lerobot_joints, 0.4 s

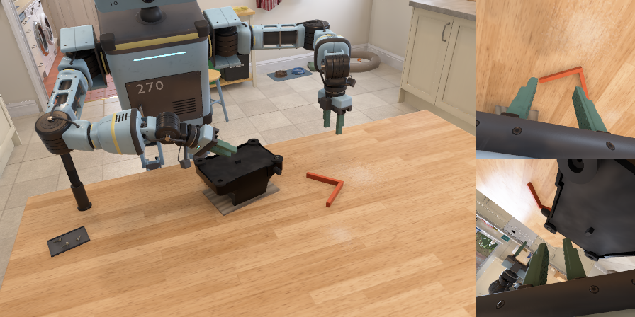R joints 92 19 -87 99 86 -35 109, 440 136 960, 1 82 -57, -59 -45 -67, 22. L joints 95 82 -78 103 -93 87 -59, 418 500 953, 0 1 -100, 98 18 0, 51. Torso joints 455. Base. Camera 1402 -84 1550, -82 21 -53, 29 95 -7
{"right_j1.pos": 91.7, "right_j2.pos": 19.0, "right_j3.pos": -87.1, "right_j4.pos": 99.0, "right_j5.pos": 85.5, "right_j6.pos": -35.3, "right_j7.pos": 109.1, "right_grip.pos": 20, "left_j1.pos": 95.0, "left_j2.pos": 81.9, "left_j3.pos": -78.1, "left_j4.pos": 102.6, "left_j5.pos": -93.0, "left_j6.pos": 86.9, "left_j7.pos": -59.3, "left_grip.pos": 47, "t1.pos": 455.4, "forward.pos": 0.0, "left.pos": 0.0, "turn_left.pos": 0.0}

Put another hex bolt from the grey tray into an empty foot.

{"right_j1.pos": 97.8, "right_j2.pos": 31.0, "right_j3.pos": -88.0, "right_j4.pos": 107.5, "right_j5.pos": 91.3, "right_j6.pos": -45.3, "right_j7.pos": 71.2, "right_grip.pos": 20, "left_j1.pos": 95.1, "left_j2.pos": 82.1, "left_j3.pos": -78.1, "left_j4.pos": 102.9, "left_j5.pos": -93.1, "left_j6.pos": 86.6, "left_j7.pos": -59.2, "left_grip.pos": 47, "t1.pos": 454.3, "forward.pos": 0.0, "left.pos": 0.0, "turn_left.pos": 0.0}
